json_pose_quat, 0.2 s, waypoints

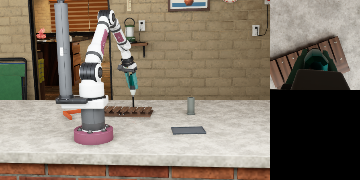R 498 -119 143, 27 -14 -95, -48 -88 -1, 33. Camera -1460 -347 487, 98 11 -18, 11 -99 -2
{"arm": {"position": [0.498, -0.119, 0.143], "rotation": [0.036, 0.956, -0.247, 0.151], "gripper": 0.033}}

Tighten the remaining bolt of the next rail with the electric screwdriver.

{"arm": {"position": [0.497, -0.119, 0.139], "rotation": [0.035, 0.956, -0.247, 0.155], "gripper": 0.000}}
